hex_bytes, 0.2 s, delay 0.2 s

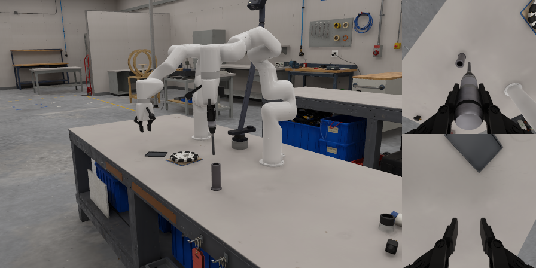R -342 454 2052, 0 100 0, -82 0 -57, 40. L 38 271 1447, 2 100 1, 16 -1 99, 33. Camera 1344, -1 24 97, 100 2 0

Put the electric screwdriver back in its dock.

8018018008008008008DA7C078980C800800800FE9
